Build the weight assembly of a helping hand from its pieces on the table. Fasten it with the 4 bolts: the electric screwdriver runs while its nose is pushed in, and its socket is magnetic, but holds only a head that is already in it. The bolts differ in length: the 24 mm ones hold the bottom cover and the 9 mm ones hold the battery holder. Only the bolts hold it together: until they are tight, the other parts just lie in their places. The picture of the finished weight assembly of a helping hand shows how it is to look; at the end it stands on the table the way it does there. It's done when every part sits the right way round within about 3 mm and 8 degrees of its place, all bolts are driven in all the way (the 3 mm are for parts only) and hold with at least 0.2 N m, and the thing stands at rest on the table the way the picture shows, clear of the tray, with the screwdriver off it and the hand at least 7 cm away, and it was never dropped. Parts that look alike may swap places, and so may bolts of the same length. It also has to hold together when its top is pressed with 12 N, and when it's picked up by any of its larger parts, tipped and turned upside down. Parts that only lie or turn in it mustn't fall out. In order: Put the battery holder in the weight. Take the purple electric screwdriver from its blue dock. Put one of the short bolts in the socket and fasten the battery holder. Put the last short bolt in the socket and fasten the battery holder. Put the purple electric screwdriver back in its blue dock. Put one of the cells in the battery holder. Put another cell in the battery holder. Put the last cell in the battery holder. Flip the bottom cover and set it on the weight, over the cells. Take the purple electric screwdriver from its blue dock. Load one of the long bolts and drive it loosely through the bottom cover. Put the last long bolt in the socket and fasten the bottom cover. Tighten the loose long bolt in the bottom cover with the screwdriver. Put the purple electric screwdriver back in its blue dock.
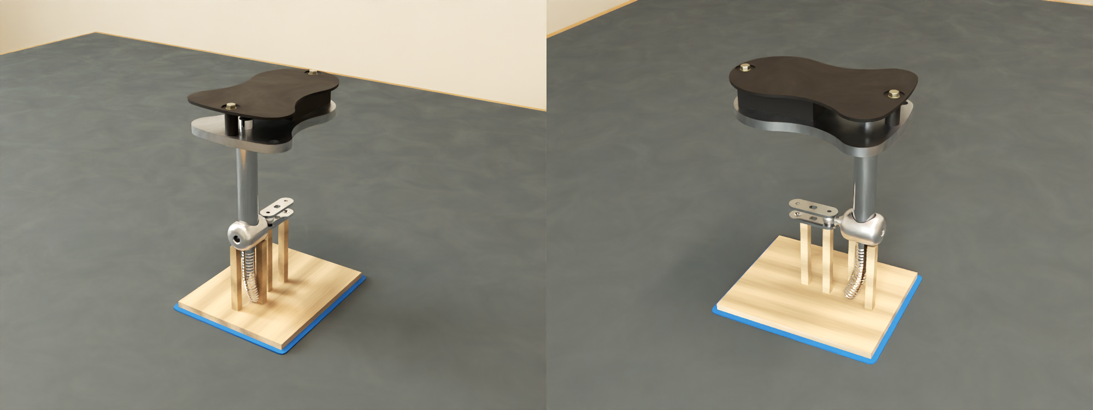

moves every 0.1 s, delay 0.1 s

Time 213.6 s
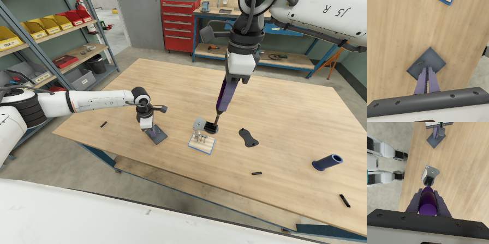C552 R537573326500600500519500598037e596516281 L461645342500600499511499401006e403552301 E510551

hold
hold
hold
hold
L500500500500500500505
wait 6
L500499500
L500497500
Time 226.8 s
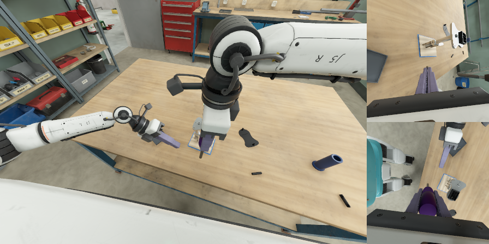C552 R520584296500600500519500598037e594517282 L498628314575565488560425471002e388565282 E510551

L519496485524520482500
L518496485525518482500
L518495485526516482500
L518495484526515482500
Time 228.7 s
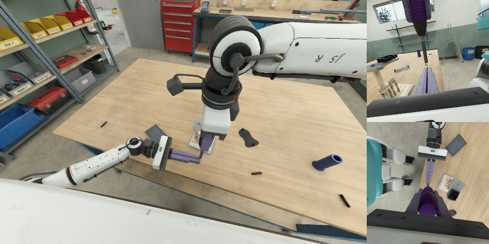C552 R520584296500600500519500598037e594517282 L520621296597513481481500402002e398594260 E510551

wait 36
R500499500
R500501500
R499503500
R499504500
R499504500
R500505500
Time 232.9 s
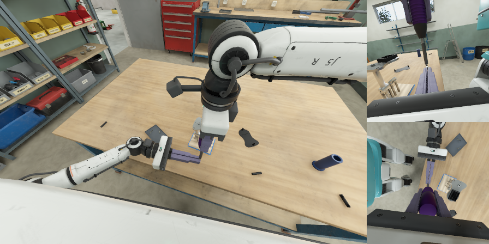C552 R520585296500600500519500598037e593518282 L520621296597513481481500402002e398594260 E510551

R500505500
R500504500
R500504499 L500499500500500499500
R500505499
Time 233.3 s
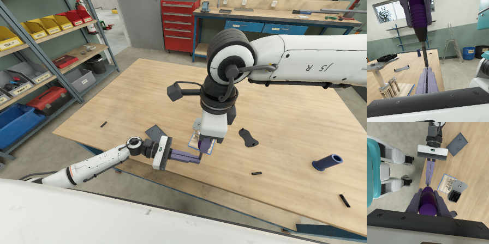C552 R520588296500600500519500598037e593519283 L520622296597514481481500402002e398594260 E510551

R501505500
hold
hold
hold
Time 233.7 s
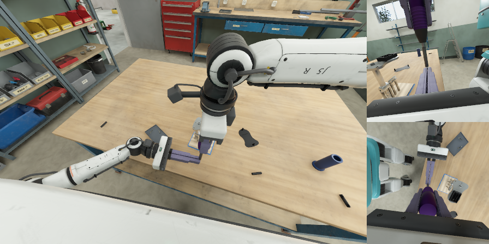C552 R520589296500600500519500598037e594520283 L520622296597514481481500402002e398594260 E510551

hold
hold
R500502499
hold
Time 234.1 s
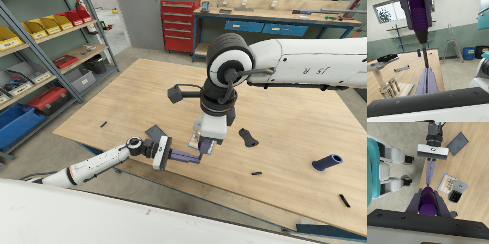C552 R520589296500600499519501598037e594520283 L520622296597513481481500402001e398594260 E510551

R500501499
R500500499
R500499500
R500499500
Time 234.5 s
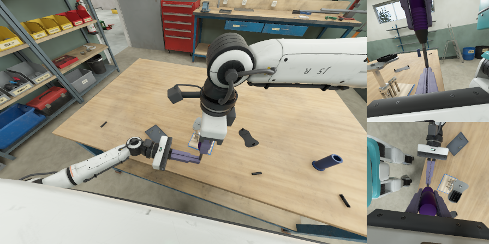C552 R520589296500600500519500598037e594519283 L520622296597513481481500402001e398594260 E510551

R500499500
hold
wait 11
L500500500500500500514
L500500500500500500510
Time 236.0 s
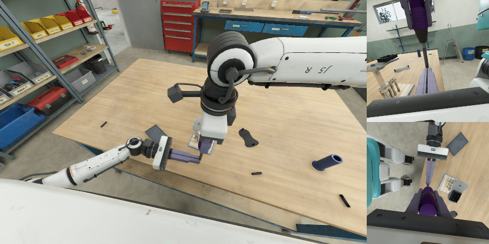C552 R520588296500600500519500598037e594519283 L520621296597513481481500402001e398594260 E510551

hold
hold
hold
hold
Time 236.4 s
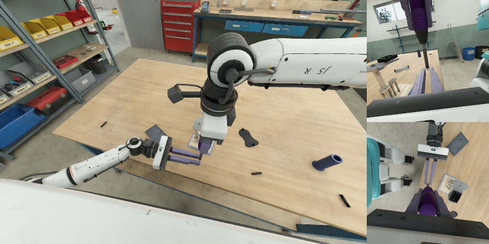C552 R520589296500600500519500598037e594520283 L520621296597513481481500402011e398594260 E510551

hold
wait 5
R500497500
R499494500
R499489500
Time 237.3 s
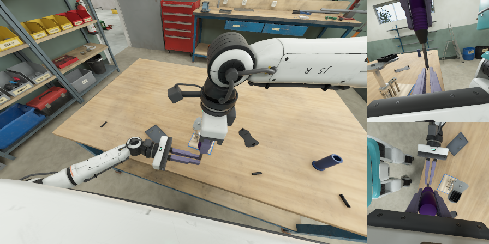C552 R520588296500600500519500598037e594519283 L520621296597513481481500402011e398594260 E510551

R500486500
R500488500
R500491500
R500494500
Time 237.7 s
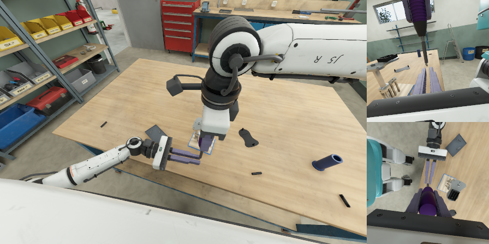C552 R520584296500600500519500598037e594517282 L520621296597513481481500402011e398594260 E510551

hold
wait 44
R500498501
R501494503
R502488505
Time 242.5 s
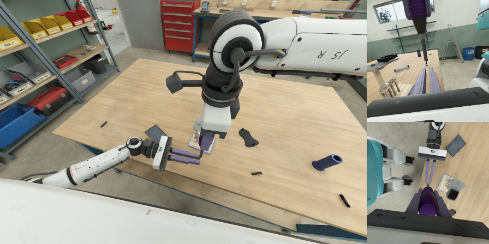C552 R520582296500600500519500598037e593517282 L520621296597513481481500402011e398594260 E510551

R504480511
R506474519
R508472528e499488497
R510475535
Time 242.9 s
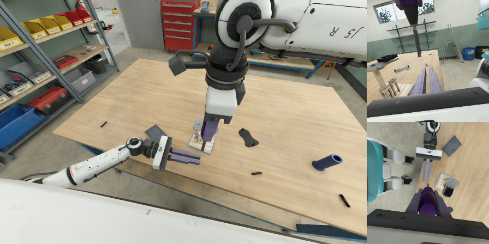C552 R522575301500600500519501598037e594514281 L520621296597513481481500402011e398594260 E510551

R512484540
R513495543
R512505539
R509510532
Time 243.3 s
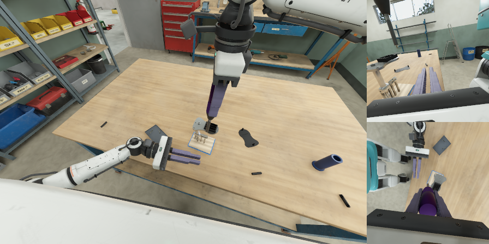C552 R527568318500600499519501598037e591512282 L520622296597513481481500402011e399594260 E510551

R506509522
R503506513
R502503506
hold
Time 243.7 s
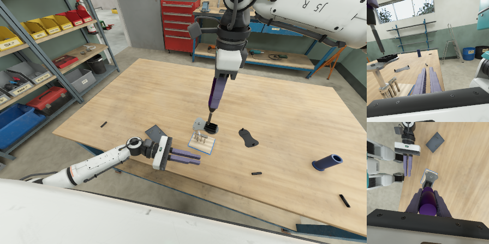C552 R530572329500600499519501598037e589515284 L520622296597513481481500402011e398594260 E510551

R500499500
hold
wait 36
R500500500
R500502500
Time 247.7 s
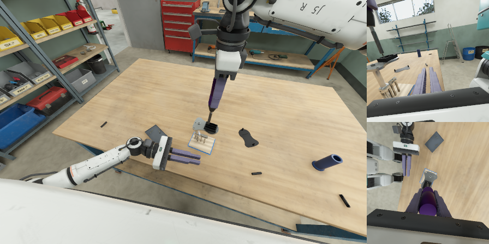C552 R530572329500600500519500598037e589515284 L520622296597513481481500402011e399594260 E510551

R500505499
R500505499
R499504500
R499502500
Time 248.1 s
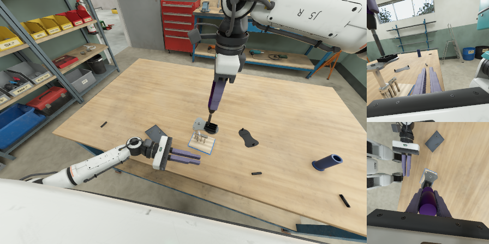C552 R530575329500600500519500598037e590516284 L520622296597513481481500402011e398594260 E510551

R499502500
R500502500
R500502500
R500501500
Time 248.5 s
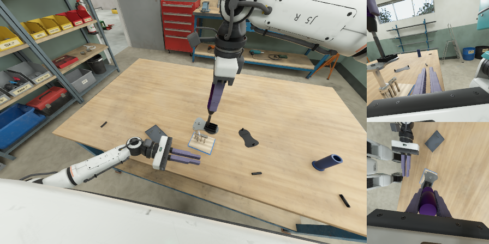C552 R530576329500600500519500598037e590517284 L520622296597513481481500402011e399594260 E510551

R500500500
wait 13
R500499500
R500500500
R500502500
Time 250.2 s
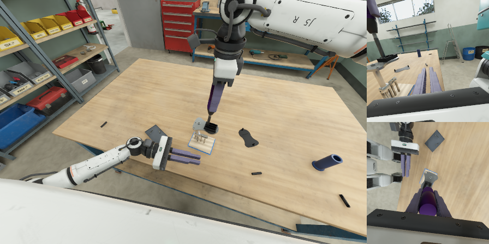C552 R530577329500600500519500598037e590518284 L520622296597513481481500402011e399594260 E510551

R500502499
R500502500
R500504500
R500505500
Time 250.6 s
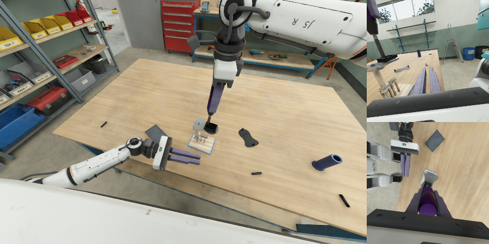C552 R530578329500600500519500598037e590518284 L520622296597513481481500402011e399594260 E510551

L500500500
R500504500
hold
R500504500
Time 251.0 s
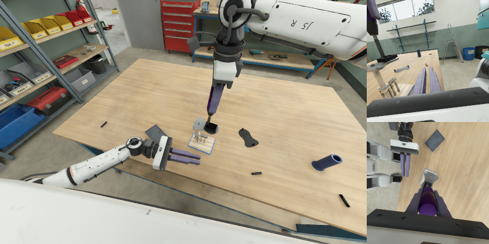C552 R530578329500600500519500598037e590518284 L520622296597513481481500402011e399594260 E510551

hold
R500504500
hold
hold
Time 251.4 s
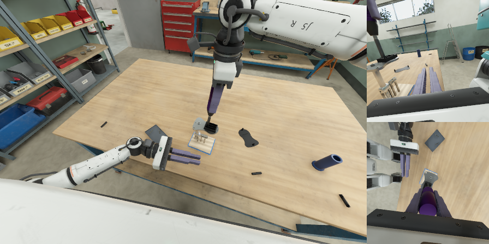C552 R530578329500600500519500598037e590518284 L520622296597513481481500402011e399594260 E510551

R500504500
hold
hold
R500505500
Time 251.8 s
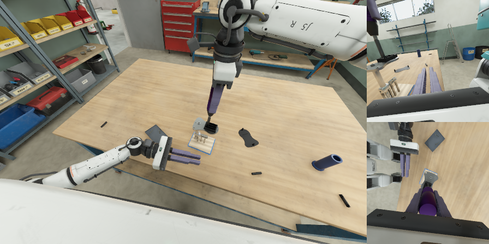C552 R530578329500600500519500598037e590518284 L520622296597513481481500402011e399594260 E510551

hold
hold
hold
hold
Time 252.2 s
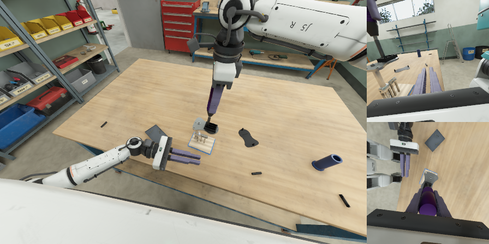C552 R530579329500600500519500598037e590519284 L520622296597513481481500402011e399594260 E510551

R500505500
hold
hold
R500505500
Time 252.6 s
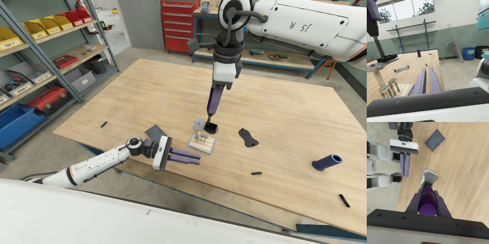C552 R530579329500600500519500598037e590519284 L520622296597513481481500402011e399594260 E510551

hold
hold
R500505500
hold
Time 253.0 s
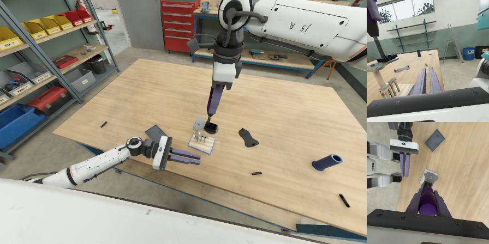C552 R530579329500600500519500598037e590519284 L520622296597513481481500402011e399594260 E510551

hold
R500505500
hold
hold
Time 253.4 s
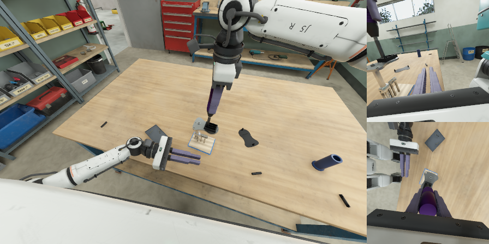C552 R530579329500600500519500598037e590519284 L520622296597513481481500402011e399594260 E510551

hold
hold
hold
hold
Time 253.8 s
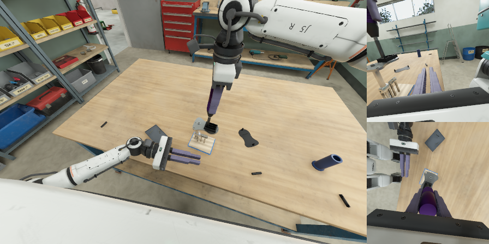C552 R530579329500600500519500598037e590519284 L520622296597513481481500402011e399594260 E510551

hold
hold
hold
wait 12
E490498
